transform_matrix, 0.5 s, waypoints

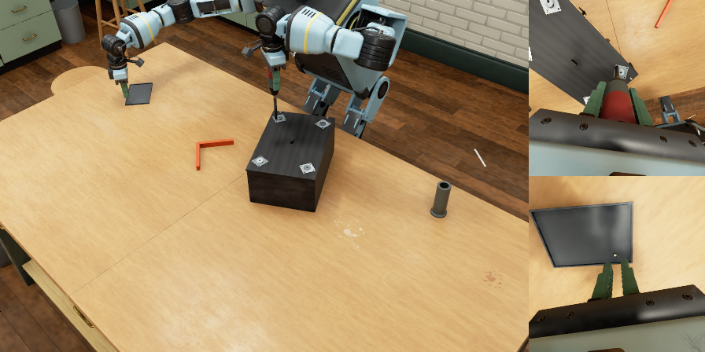R 586 -544 41, 0 0 -100, 54 84 0, 15. L 431 139 288, 0 1 -100, -50 -87 -1, 36. Base. Camera 1449 1183 1210, -50 -55 -67, -70 71 -6
right matrix: -0.842 0.539 0.005 0.586 0.539 0.842 0.000 -0.544 -0.004 0.003 -1.000 0.041; gripper: 0.015
left matrix: 0.869 -0.496 0.003 0.431 -0.496 -0.869 0.007 0.139 0.000 -0.007 -1.000 0.288; gripper: 0.036
base: 0.000 0.000 0.000

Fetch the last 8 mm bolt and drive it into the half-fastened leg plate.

right matrix: -0.884 0.468 0.004 0.577 0.468 0.884 -0.001 -0.536 -0.004 0.001 -1.000 0.021
left matrix: 0.869 -0.495 0.004 0.430 -0.495 -0.869 0.007 0.140 0.000 -0.008 -1.000 0.284; gripper: 0.001
